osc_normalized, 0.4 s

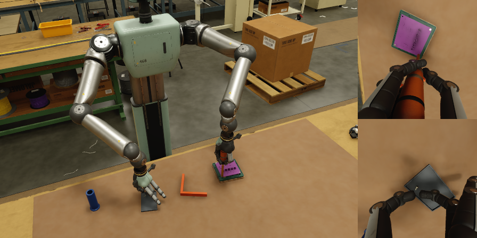R 507 -205 28, 0 2 -100, 78 62 1, 6, tips 0 -13 129, 23 101 130, 0 11 131, -23 103 129. L 556 197 148, -7 -2 -100, 98 21 -7, 22, tips 0 18 145, 23 9 141, 0 -22 147, -23 7 142. Base. Camera 1501 -323 1190, -77 25 -59, 34 94 -5

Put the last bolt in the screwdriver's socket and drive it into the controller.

[0.002, 0.001, -0.001, 0.000, 0.000, 0.000, 0.90, 0.000, 0.000, 0.000, 0.000, 0.000, 0.000, 0.000, 0.000, 0.000, 0.000, 0.000, 0.000, 0.005, 0.001, 0.043, 0.000, 0.000, 0.000, 0.89, 0.000, 0.000, 0.000, 0.000, 0.000, 0.000, 0.000, 0.000, 0.000, 0.000, 0.005, -0.008, 0.000, 0.000, 0.000]
